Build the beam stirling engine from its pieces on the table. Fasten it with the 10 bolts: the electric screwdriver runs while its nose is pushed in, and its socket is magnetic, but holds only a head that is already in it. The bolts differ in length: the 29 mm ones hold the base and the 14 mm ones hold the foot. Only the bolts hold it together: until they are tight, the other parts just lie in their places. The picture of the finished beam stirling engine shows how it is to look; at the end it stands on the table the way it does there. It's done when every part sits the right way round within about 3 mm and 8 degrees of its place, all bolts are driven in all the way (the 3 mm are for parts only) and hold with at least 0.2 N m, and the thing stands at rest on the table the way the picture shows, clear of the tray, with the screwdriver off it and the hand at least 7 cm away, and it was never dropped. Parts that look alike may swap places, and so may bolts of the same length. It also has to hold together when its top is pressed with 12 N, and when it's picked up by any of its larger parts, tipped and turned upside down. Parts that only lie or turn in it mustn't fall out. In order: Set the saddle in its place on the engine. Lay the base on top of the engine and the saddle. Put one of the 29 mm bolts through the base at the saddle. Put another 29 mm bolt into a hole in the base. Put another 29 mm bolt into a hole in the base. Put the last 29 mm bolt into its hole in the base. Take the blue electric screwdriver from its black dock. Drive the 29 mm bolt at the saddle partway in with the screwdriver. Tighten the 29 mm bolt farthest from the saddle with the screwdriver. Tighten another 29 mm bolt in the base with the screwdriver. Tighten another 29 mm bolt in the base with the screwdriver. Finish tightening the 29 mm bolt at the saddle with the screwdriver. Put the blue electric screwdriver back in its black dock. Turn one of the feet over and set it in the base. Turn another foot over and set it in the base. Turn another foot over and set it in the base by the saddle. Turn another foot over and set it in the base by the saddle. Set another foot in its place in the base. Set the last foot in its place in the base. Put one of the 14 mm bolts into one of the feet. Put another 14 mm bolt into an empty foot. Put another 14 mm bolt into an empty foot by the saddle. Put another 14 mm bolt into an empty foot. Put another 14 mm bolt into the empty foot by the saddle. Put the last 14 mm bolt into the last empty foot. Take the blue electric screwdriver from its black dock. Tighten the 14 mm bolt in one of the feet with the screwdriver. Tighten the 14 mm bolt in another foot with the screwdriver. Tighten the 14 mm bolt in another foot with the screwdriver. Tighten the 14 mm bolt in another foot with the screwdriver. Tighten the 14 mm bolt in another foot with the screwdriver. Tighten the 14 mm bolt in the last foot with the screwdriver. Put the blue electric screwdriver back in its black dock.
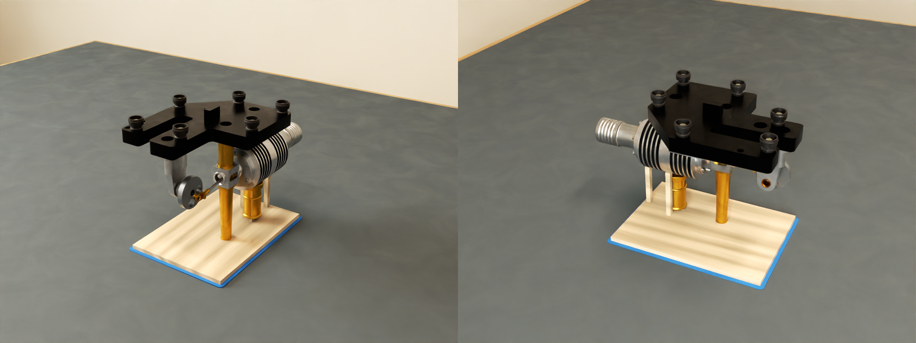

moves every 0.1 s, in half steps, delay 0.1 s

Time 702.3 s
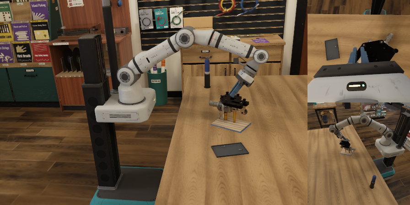C522 R585646605442582500507505600011e536575638

R490512464491562475500
R490512464490564476500
R489516463486564478500
R488516461485564481500
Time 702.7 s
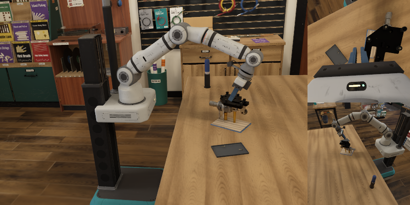C522 R583649598462591516551506586011e528568630

R488520461483566484500
R489524458482566487500
R486524457482566492500
R485524456483566493500
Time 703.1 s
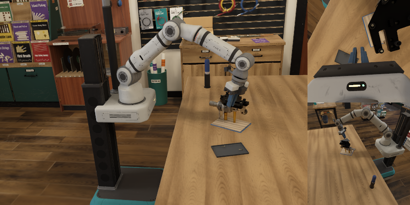C522 R581653590480596519585507553011e521562626

R485526456482568496500
R485528456483570498500
R486530457485570501500
R487532459486570503500
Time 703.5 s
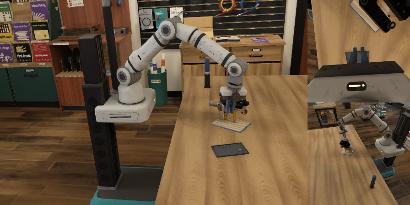C522 R578659581490599514599509505011e517561622

R487532464488570504500
R486534465489570506500
R486536465491570505500
R487540466494570506500
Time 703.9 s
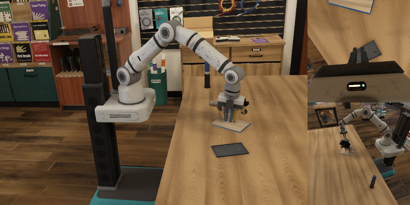C522 R576666573493599510589511456011e516563618

R487542471497572506500
R489544470497572506500
R489546474498570505500
R490546476499568503500
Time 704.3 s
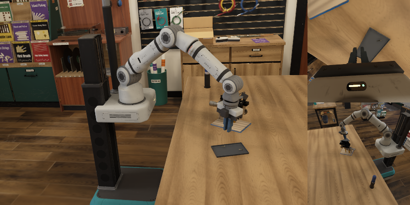C522 R573675566494599511556513418011e516568613

R491540480501564502500
R494532485501556502500
R496530488500540500500
R497532490500522500500
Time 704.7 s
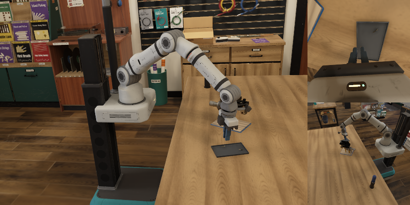C522 R572683562498599514516514402011e517573608

R497528495500510500500
R500522500
R501512502
hold
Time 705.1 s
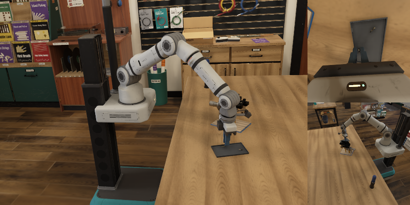C522 R572688561499599514509514401011e517576606

hold
hold
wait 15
R500500500501498497500
R500502500501498493500
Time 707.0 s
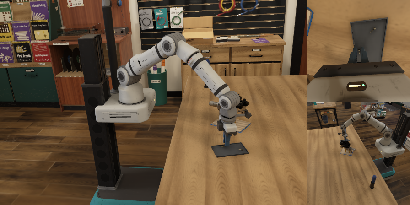C522 R572689561499599514509514401011e517576606

R498502501501498488500
R498502501501496488500
R498500501501496488500
R500502500502498492500
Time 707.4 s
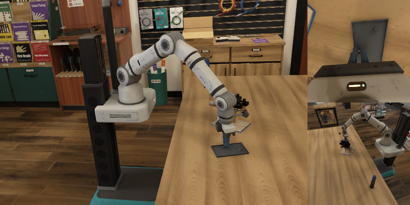C522 R572689561506599514513513402011e516575606

R500500500502498495500
hold
hold
hold
hold
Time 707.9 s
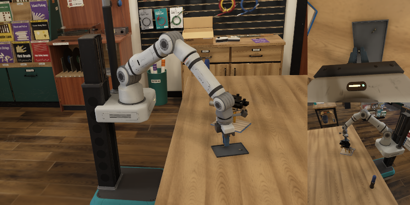C522 R572689561509598515515514402011e515574605

hold
R500502500
R500504500
R500504500
R500504500
hold
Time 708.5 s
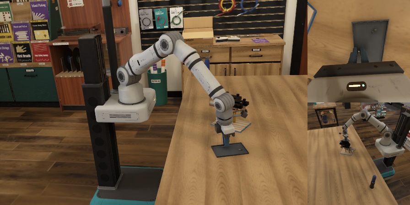C522 R572690561509598515515514402011e515574605

R500504500
hold
R498504501
R500504500
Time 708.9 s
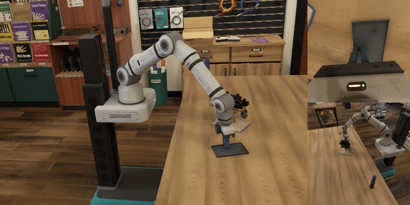C522 R572691561509598515515514402011e515575605

hold
R500502500
R500504500
R500504500
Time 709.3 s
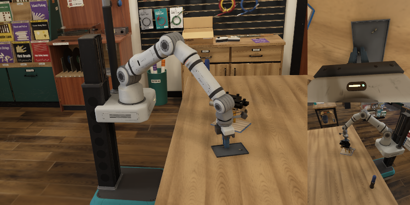C522 R572691562509598515515514402011e515575605

R500504500
hold
R500504500
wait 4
R500504500500500500489
hold
hold
hold
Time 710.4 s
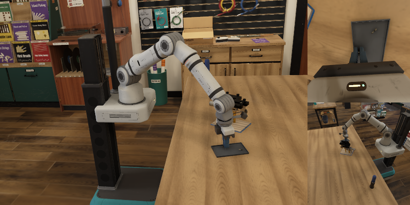C522 R572691561509598515515514402006e515575605

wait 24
R501496502
R499484503
R501470506500492500500
R499460512500478500500
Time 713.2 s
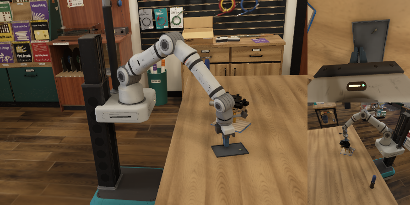C522 R572689562509598515515514402006e515574605

R502454517500458500500
R503446523499440498500
R503442528498428496500
R507442530500426496500
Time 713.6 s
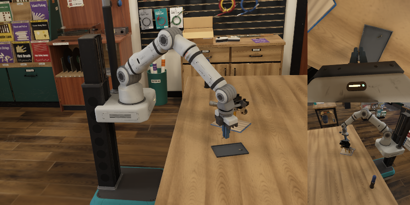C522 R572680566505599517546513412006e514570609

R506444533500426496500
R507446535503426496500
R508448541506424494500
R506450542508426494500
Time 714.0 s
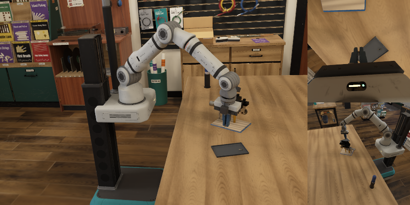C522 R573668573499598518585510448006e514564615

R506452545509426495500
R506454545509426495500
R509460547512426498500
R510462549515428499500
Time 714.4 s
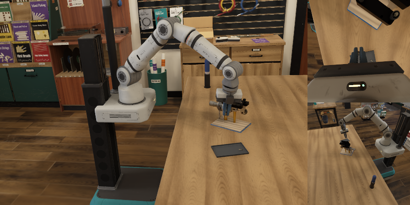C522 R574658583492597521600508499006e514559620

R508464553516428500500
R506464554517428502500
R503464553519430506500
R504466550518430508500
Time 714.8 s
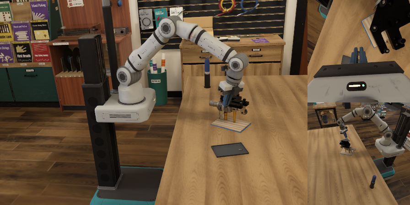C522 R575651593479595525587506550006e516559625

R504468550517430511500
R507470551516430514500
R506474549517432518500
R505476547516432521500
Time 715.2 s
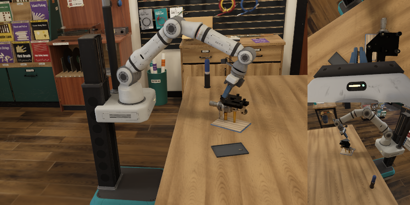C522 R576644603460589520552504586006e522561631

R505478547512434523500
R507478546509434525500
R506480545508436528500
R507482544504436529500
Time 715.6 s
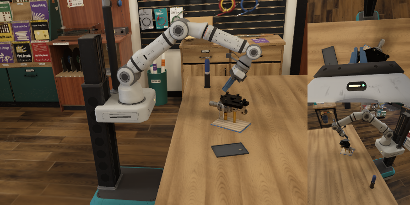C522 R577640613439580503506501600006e529564639

R507480544500436530500
R509480543496436531500
R510484540492438532500
R513488536489440531500
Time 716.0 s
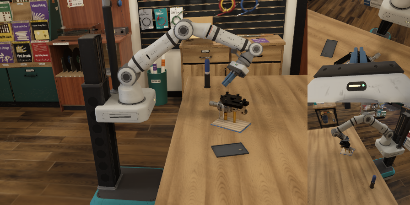C522 R579635621429565472461497592006e535567651

R513494534486440530500
R515498533481440528500
R517508532477440526500
R517514532475442525500
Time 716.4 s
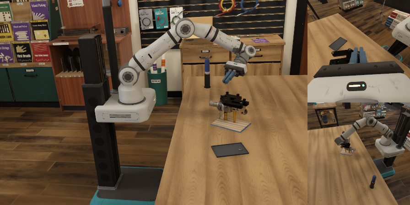C522 R582634628437545436427495568006e536567665

R518520529471444522500
R521522527469446519500
R519520524470450516500
R516518521473456512500
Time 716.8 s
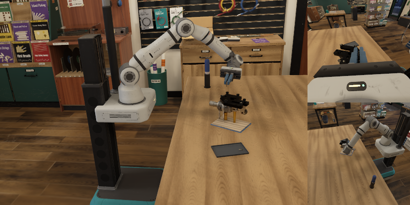C522 R587638634463521409407493536006e537568677

R511520517480468509500
R507524512488480504500
R503526505494492501500
R499522503
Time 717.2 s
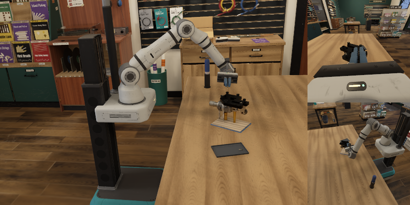C522 R589643637482507402402491518006e537571683

R498514501500500500500
hold
hold
R500500500
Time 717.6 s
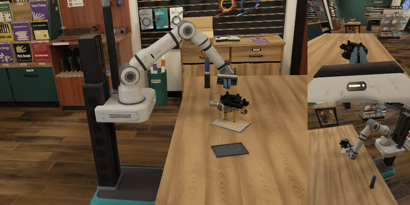C522 R589645637482506402402491517006e539573683

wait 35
R498502501
R498506501
R498508501
R500506500
